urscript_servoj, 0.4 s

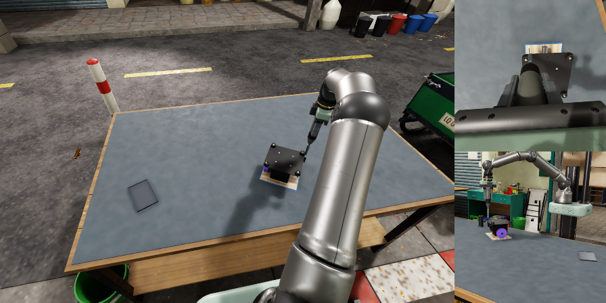R joints 36 52 9 59 -6 69 -88, 616 -344 270, 2 3 -100, -87 50 0, 35. Torso joints 587. Base. Camera 12 135 841, 69 -13 -71, -18 -98 0
servoj([0.6267, 0.9011, 0.1596, 1.0358, -0.0987, 1.2129, -1.5418])
rq_move(173)
set_torso([0.587])
set_base([0.000, 0.000, 0.0000])

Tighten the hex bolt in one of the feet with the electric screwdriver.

servoj([0.6128, 0.9200, 0.1597, 0.9838, -0.0993, 1.2459, -1.5334])
rq_move(195)
